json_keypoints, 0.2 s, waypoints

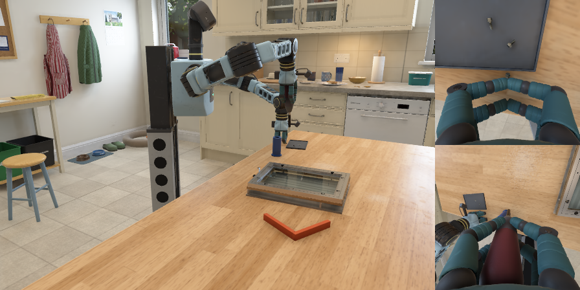R 444 -124 276, 13 26 -96, -35 -89 -29, 6, tips 19 -10 129, 19 12 128, -19 10 128, -19 -11 129. L 462 140 4, 1 0 -100, -27 -96 0, 0, tips 19 5 108, 19 -5 108, -19 -5 108, -19 5 108. Base. Camera 198 -1501 485, -4 96 -28, 100 3 -1
{"right": {"points": [429.2, -155.7, 390.2, 448.9, -112.6, 279.3, 439.8, -135.6, 271.7], "thumb": [19.4, -10.5, 129.0], "index": [18.6, 11.6, 128.4], "middle": [-18.6, 9.5, 128.3], "ring": [-18.6, -11.1, 129.0]}, "left": {"points": [460.8, 140.6, 124.0, 459.2, 130.6, 4.0, 464.5, 149.9, 4.0], "thumb": [18.6, 4.8, 108.2], "index": [18.6, -4.8, 108.3], "middle": [-18.6, -5.3, 108.2], "ring": [-18.6, 5.3, 108.3]}, "base": [0.0, 0.0, 0.000]}

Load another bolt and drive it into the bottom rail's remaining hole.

{"right": {"points": [428.1, -156.1, 391.4, 447.2, -115.7, 279.6, 439.9, -133.4, 273.7], "thumb": [17.5, -2.4, 125.8], "index": [21.6, -9.4, 116.4], "middle": [-15.6, -3.6, 122.3], "ring": [-15.6, 9.8, 118.1]}, "left": {"points": [459.1, 141.9, 115.3, 456.4, 132.2, -4.7, 462.2, 151.4, -4.7], "thumb": [18.6, -0.2, 104.2], "index": [18.6, 3.1, 102.3], "middle": [-18.6, 2.6, 102.0], "ring": [-18.6, -3.4, 102.0]}, "base": [0.2, 0.1, 0.001]}
